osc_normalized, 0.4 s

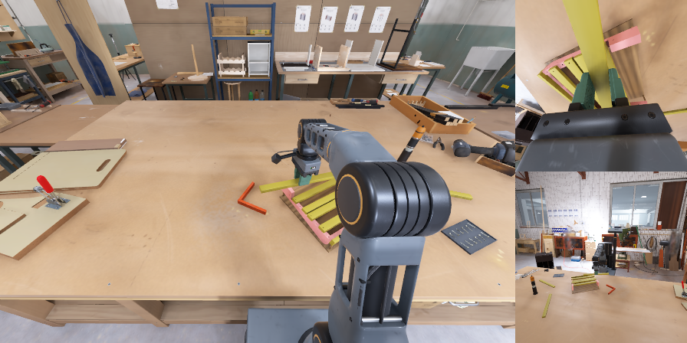R 519 14 933, -1 0 -100, 96 28 -1, 26. Base. Camera 25 167 1383, 76 1 -65, 1 -100 0

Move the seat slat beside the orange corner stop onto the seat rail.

[0.142, -0.398, -0.080, -0.001, -0.009, 0.197, 1.00, 0.000, 0.000, 0.000]
